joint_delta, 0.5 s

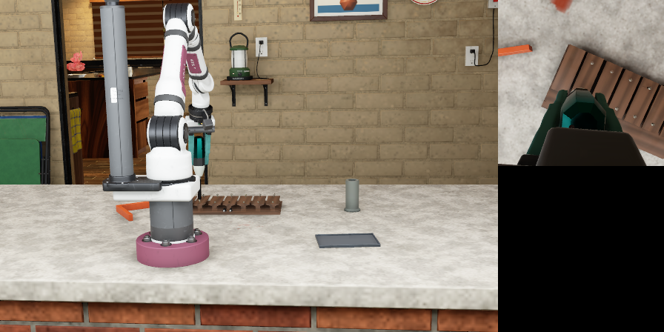R joints 2 24 109 5 36 -42, 442 15 151, 27 12 -95, 34 -94 -2, 33. Camera -1460 -347 487, 98 11 -18, 11 -99 -2

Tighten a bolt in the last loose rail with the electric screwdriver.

R494489477459537523467
